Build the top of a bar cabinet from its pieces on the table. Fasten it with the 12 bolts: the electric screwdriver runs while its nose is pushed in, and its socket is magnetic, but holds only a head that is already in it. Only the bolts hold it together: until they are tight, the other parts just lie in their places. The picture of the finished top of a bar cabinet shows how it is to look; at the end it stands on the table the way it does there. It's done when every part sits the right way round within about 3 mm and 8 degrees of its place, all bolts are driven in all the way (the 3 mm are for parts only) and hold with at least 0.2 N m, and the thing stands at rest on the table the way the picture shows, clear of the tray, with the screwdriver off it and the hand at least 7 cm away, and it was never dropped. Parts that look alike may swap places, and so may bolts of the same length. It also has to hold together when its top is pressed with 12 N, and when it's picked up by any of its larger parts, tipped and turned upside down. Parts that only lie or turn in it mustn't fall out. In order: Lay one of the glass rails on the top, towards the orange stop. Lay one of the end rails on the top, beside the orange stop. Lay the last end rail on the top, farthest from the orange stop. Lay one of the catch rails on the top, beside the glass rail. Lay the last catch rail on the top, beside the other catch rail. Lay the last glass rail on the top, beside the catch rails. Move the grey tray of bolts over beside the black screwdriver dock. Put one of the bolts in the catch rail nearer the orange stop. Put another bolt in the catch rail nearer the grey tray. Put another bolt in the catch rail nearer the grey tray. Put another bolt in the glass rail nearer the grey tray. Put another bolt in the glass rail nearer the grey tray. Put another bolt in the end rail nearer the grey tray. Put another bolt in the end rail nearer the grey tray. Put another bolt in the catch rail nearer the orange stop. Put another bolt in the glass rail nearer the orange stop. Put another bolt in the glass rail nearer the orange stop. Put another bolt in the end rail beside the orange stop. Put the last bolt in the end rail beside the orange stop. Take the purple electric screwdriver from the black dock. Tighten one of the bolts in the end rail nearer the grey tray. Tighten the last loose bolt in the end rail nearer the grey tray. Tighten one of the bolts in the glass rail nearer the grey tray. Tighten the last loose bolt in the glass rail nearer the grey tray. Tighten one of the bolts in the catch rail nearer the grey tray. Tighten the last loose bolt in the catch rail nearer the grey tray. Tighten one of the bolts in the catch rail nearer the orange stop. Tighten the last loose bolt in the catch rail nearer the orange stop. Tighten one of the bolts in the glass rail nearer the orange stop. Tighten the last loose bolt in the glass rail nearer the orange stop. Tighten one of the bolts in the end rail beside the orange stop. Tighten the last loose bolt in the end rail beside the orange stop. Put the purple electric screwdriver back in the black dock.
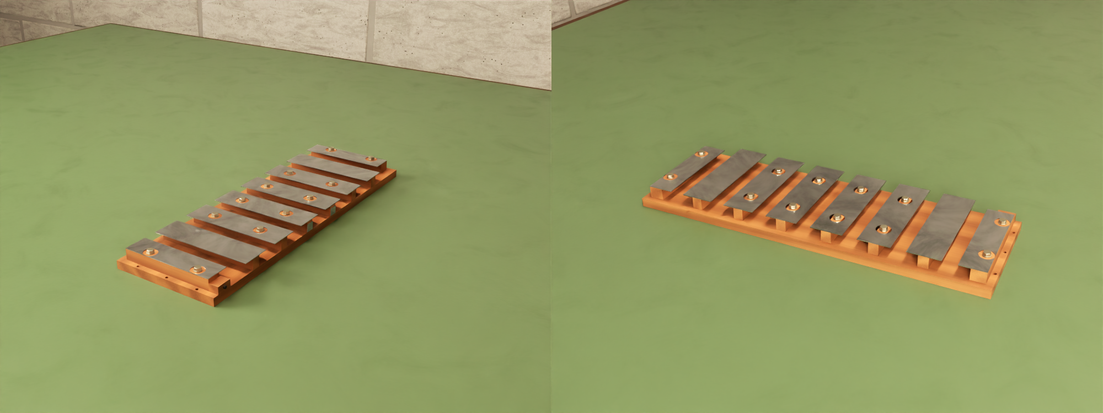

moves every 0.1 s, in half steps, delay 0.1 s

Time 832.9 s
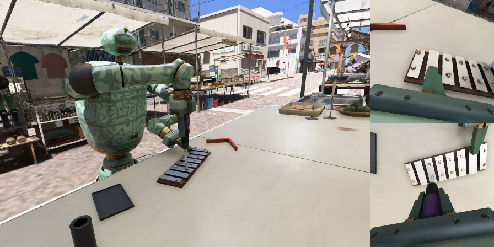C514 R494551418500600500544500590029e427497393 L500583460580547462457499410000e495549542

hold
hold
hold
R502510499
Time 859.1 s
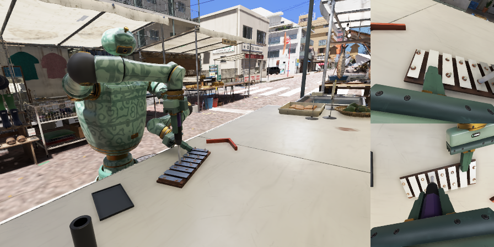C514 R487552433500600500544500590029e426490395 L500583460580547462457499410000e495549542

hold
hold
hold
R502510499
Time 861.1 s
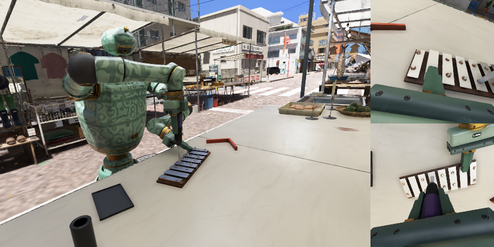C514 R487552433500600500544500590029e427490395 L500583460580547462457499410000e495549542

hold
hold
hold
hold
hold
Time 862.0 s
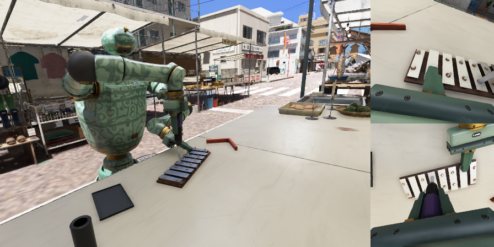C514 R487552433500600500544500590029e427489395 L500583460580547462457499410000e495549542

R502504499500496500500
R502498499500496500500
R502492499500496500500
R504488499500496500500
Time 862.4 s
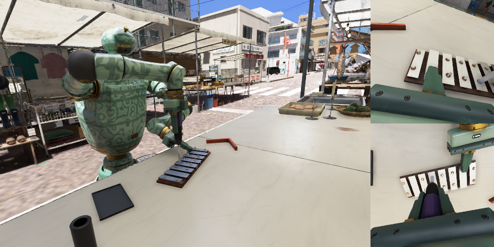C514 R487552433500600499541500591029e426488395 L500583460580547462457499410000e495549542

R507478497
R513474495
R525484488500502500500
R539496480500504500500
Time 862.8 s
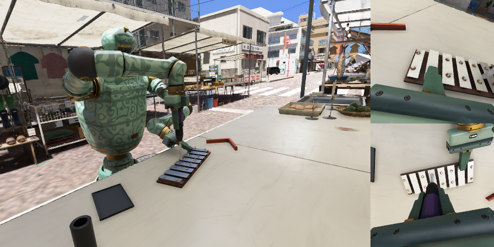C514 R489547432500600500541500591029e427486396 L500583460580547462457499410000e495549542

R545502478500504500500
R548502479500504500500
R539502485
R526502490
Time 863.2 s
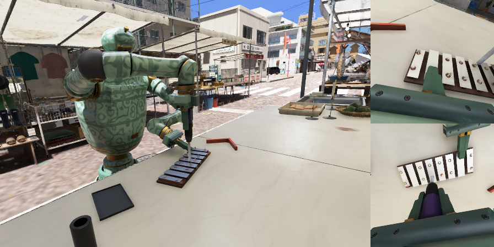C514 R500548427499600500544500590029e433488400 L500583460580547462457499410000e495549542

R513500495
hold
R502500499500502500500
hold
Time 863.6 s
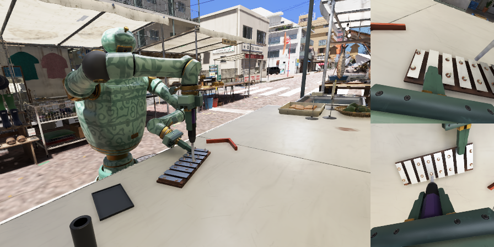C514 R501548427500600500544500590029e434488401 L500583460580547462457499410000e495549542

hold
hold
hold
hold
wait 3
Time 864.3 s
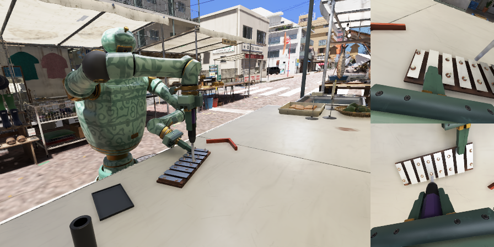C514 R501548427500600500544500590029e434488401 L500583460580547462457499410000e495549542

hold
hold
hold
hold
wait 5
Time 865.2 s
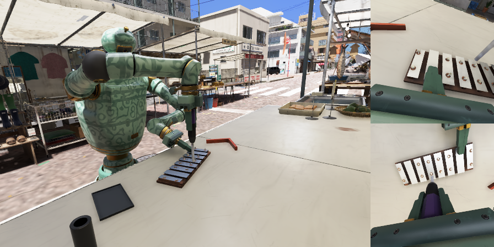C514 R501548427500600500544500590029e434488401 L500583460580547462457499410000e495549542

hold
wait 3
R500500500
R496500501
R492500501
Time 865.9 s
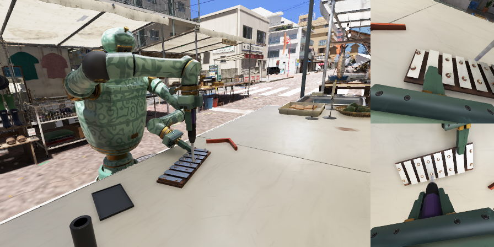C514 R501548427500600500544500590029e434488401 L500583460580547462457499410000e495549542

R490502502
R491502504
R493500503
hold
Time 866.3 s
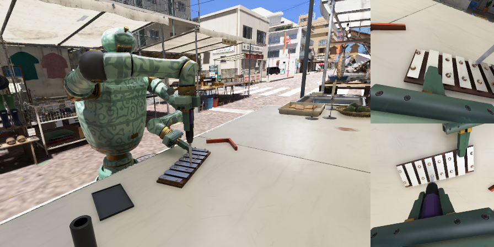C514 R498548427500600500544500590029e432488399 L500583460580547462457499410000e495549542

hold
R502500499
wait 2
R502500499
R502502499
R502506499
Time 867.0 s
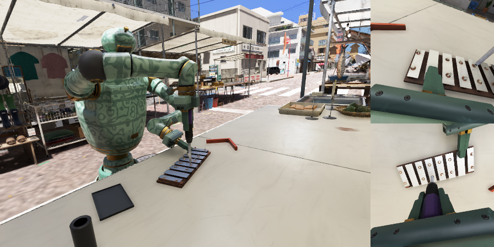C514 R498548427500600500544500590029e432488399 L500583460580547462457499410000e495549542

R503508501
R503510501
R502512499
hold
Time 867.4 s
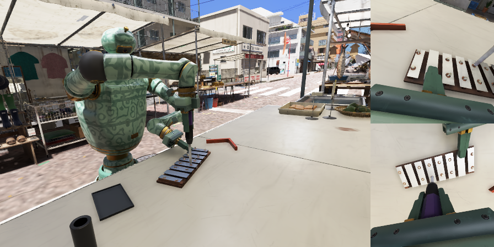C514 R498550428500600500544500590029e432489399 L500583460580547462457499410000e495549542

R500508500
R502508499
R503508497
R503510497
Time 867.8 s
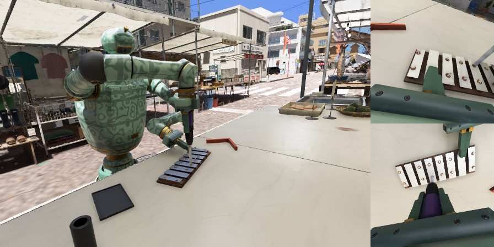C514 R499550428500600499544501590029e433489399 L500583460580547462457499410000e495549542

R504510499
R504508499
hold
R504510499
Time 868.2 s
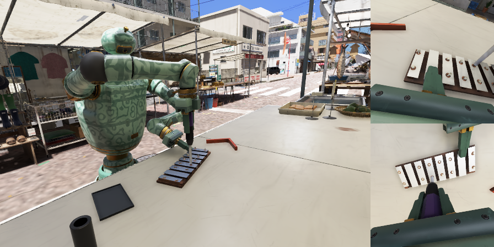C514 R499551427499600500544500590029e433489400 L500583460580547462457499410000e495549542

hold
R502510499
R500508500
hold
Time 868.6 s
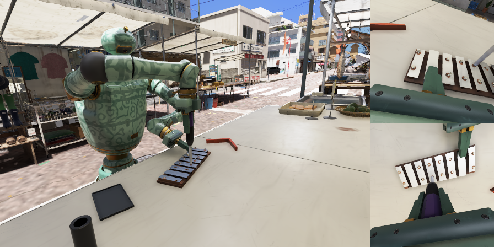C514 R499551427499600500544501590029e433489400 L500583460580547462457499410000e495549542

R502510499
hold
hold
R502510499
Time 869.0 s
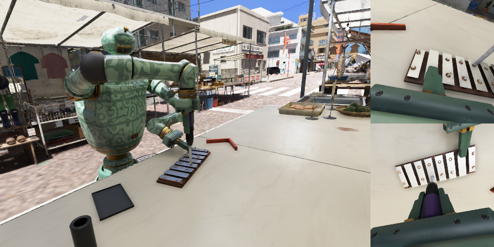C514 R499551427500600499544501590029e433489399 L500583460580547462457499410000e495549542

hold
hold
hold
R502510499
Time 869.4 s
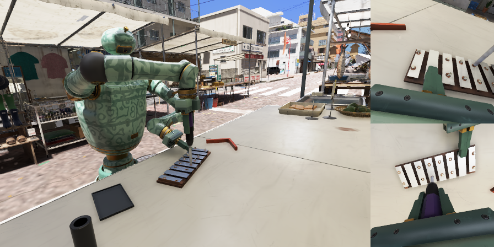C514 R499551427500600499544501590029e433489399 L500583460580547462457499410000e495549542

hold
hold
R501510497
hold
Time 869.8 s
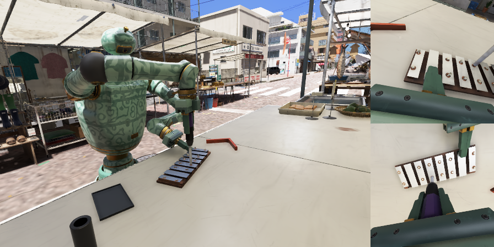C514 R499551427500600499544501590029e433490399 L500583460580547462457499410000e495549542

R502510499
hold
R502510499
hold
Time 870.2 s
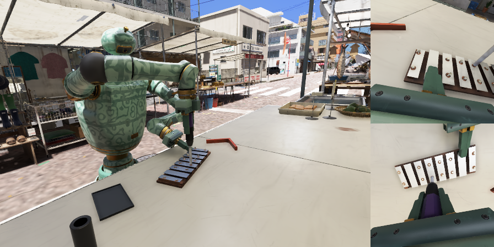C514 R499551427500600499544501590029e433490399 L500583460580547462457499410000e495549542

hold
hold
hold
R502510499
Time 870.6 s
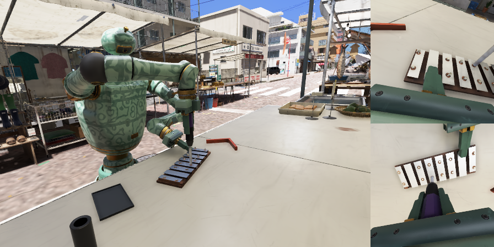C514 R499552427500600499544501590029e433490399 L500583460580547462457499410000e495549542

hold
hold
R502510499
hold
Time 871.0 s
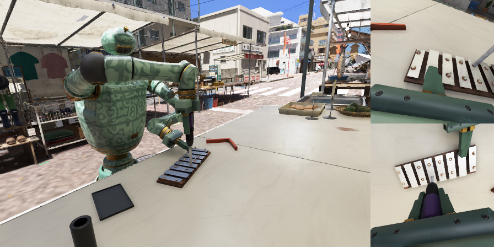C514 R499552427500600499544501590029e433490399 L500583460580547462457499410000e495549542

hold
R502510499
hold
hold
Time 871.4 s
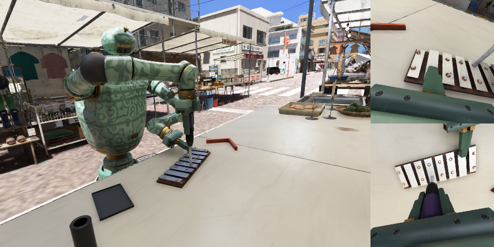C514 R499552427500600499544501590029e433490399 L500583460580547462457499410000e495549542

hold
R501510497
hold
R502510499
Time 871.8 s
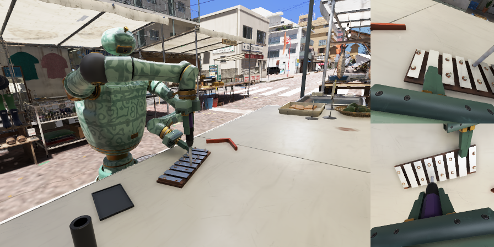C514 R499552427500600499544501590029e433490399 L500583460580547462457499410000e495549542

hold
hold
hold
R502510499
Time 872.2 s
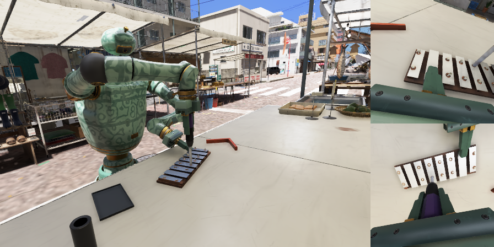C514 R499552427500600499544501590029e433490399 L500583460580547462457499410000e495549542

hold
hold
hold
hold
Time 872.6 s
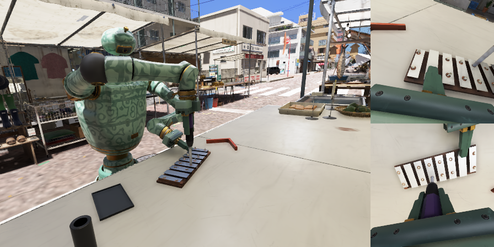C514 R499552427500600499544501590029e433490399 L500583460580547462457499410000e495549542

R502510499
hold
hold
hold
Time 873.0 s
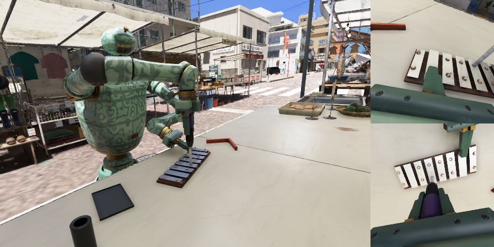C514 R499552427500600499544501590029e433490399 L500583460580547462457499410000e495549542

R502510499
hold
R502510499502500499500
hold
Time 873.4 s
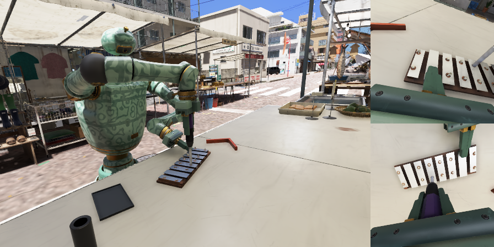C514 R499552427500600499544501590029e433490399 L500583460580547462457499410000e495549542

hold
hold
hold
hold
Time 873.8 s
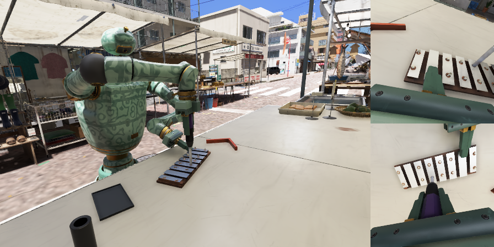C514 R499553427500600500544500590029e433490399 L500583460580547462457499410000e495549542

hold
Re500528494
hold
hold
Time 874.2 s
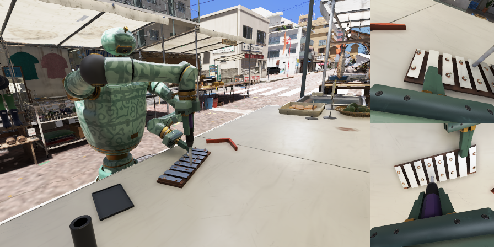C514 R499552428500600499544501590029e433492399 L500583460580547462457499410000e495549542

hold
hold
hold
hold
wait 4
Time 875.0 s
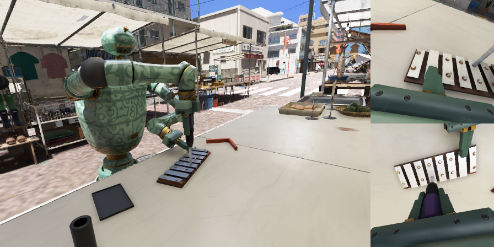C514 R499552427500600500544500590029e433493399 L500583460580547462457499410000e495549542

hold
hold
hold
hold
hold
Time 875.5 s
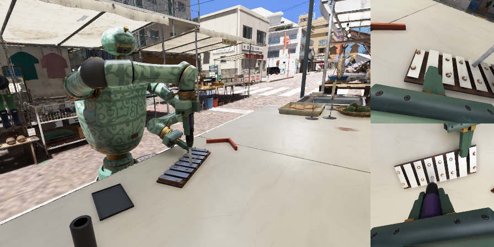C514 R499552427500600500544500590029e433493399 L500583460580547462457499410000e495549542

hold
hold
hold
hold
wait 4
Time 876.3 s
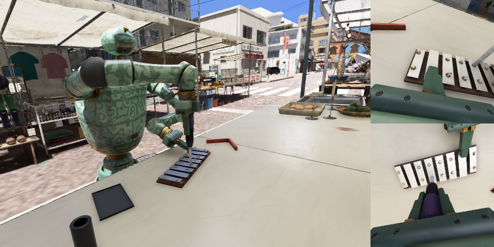C514 R499552427500600500544500590029e433493399 L500583460580547462457499410000e495549542

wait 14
R502508499
R504504499500498500500
R504500499500496500500
R502496499502494499500
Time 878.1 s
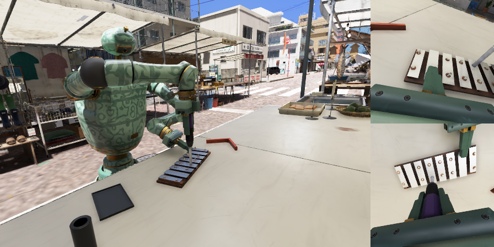C514 R499552427500600499543501590029e433493399 L500583460580547462457499410000e495549542

R502488499502494499500
R504480500
R510476509500500500500
R516484518500502500500
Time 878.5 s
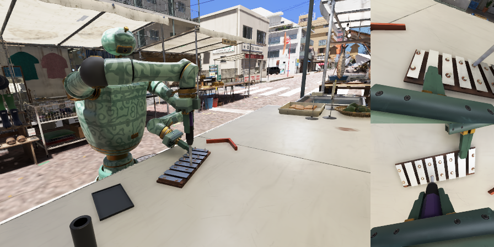C514 R499549428500600500540500592029e433491399 L500583460580547462457499410000e495549542

R524492527500504500500
R527500530500506500500
R521502526
R516502518500502500500
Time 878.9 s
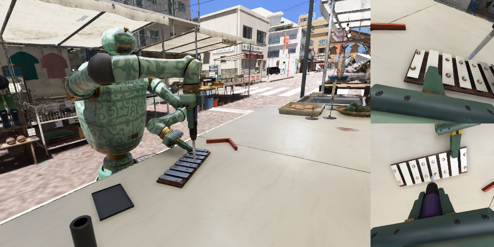C514 R504548434500600500543500590029e438490404 L500583460580547462457499410000e495549542

hold
hold
hold
hold
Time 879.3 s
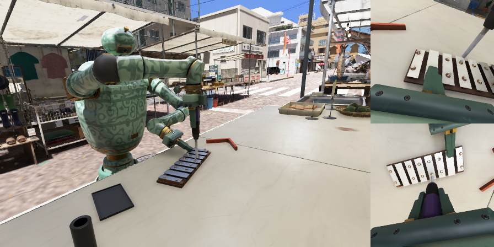C514 R505548435500600500544500590029e439490405 L500583460580547462457499410000e495549542

hold
hold
hold
hold
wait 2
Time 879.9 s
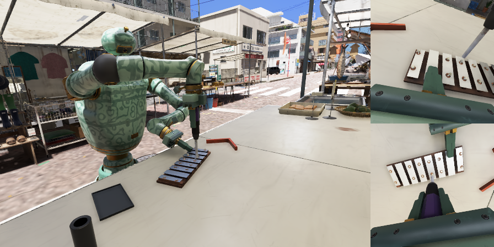C514 R505548435500600500544500590029e439490405 L500583460580547462457499410000e495549542

hold
hold
hold
hold
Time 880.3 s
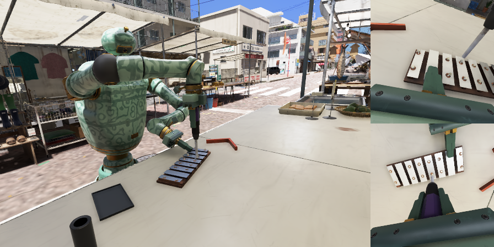C514 R505548435500600500544500590029e439490405 L500583460580547462457499410000e495549542

hold
hold
hold
hold
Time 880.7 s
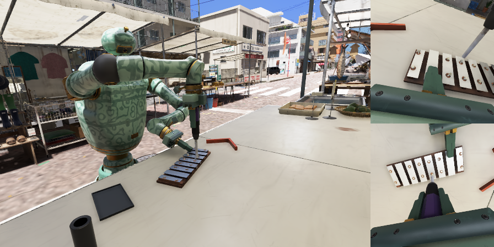C514 R505548435500600500544500590029e439490405 L500583460580547462457499410000e495549542

hold
hold
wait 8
R501500502
R499500503
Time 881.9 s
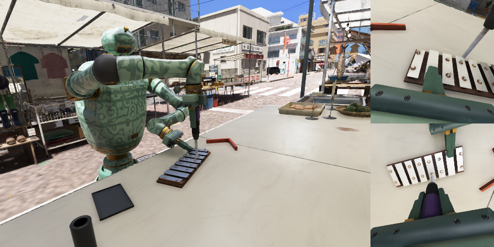C514 R505548435500600500544500590029e439490405 L500583460580547462457499410000e495549542

R495500504
R493500505
R496500506
R497500503
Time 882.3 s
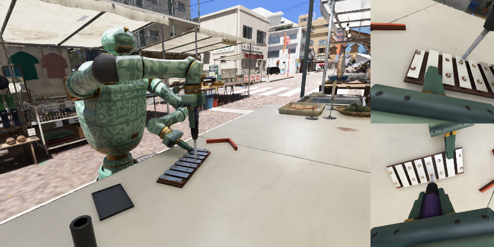C514 R504548436500600500544500590029e439490405 L500583460580547462457499410000e495549542

hold
R502500499
hold
hold
hold
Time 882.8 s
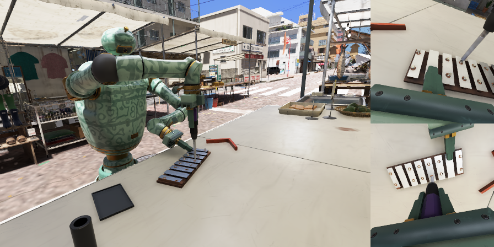C514 R503548437500600500544500590029e439490405 L500583460580547462457499410000e495549542

hold
R502502499
R502506499
R499508498
R499510498
R502510499
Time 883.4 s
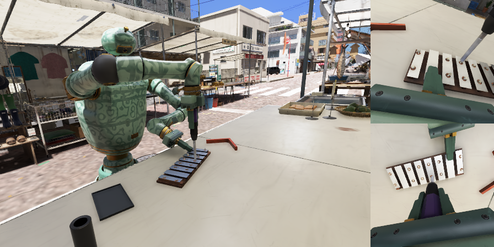C514 R503550437500600500544500590029e439491404 L500583460580547462457499410000e495549542

R502510499
R502510499
R501508497
R501508497
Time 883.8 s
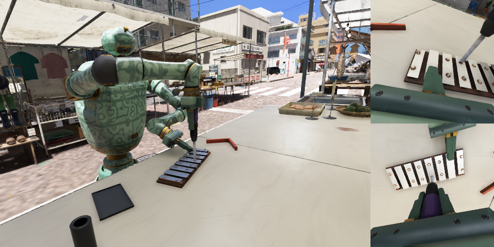C514 R503550437500600500544500590029e439491404 L500583460580547462457499410000e495549542

R499510498
hold
R501508497
R501508497
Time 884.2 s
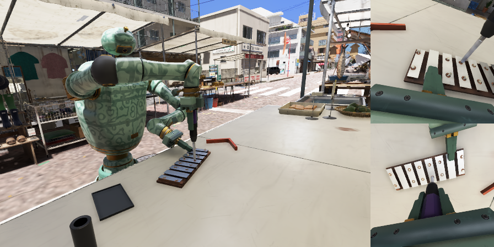C514 R503551436500600500544500590029e438492404 L500583460580547462457499410000e495549542

hold
hold
R502510499
hold
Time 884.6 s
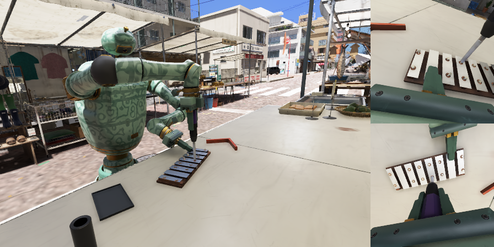C514 R503551436500600500544500590029e438492404 L500583460580547462457499410000e495549542

hold
hold
hold
R502510499
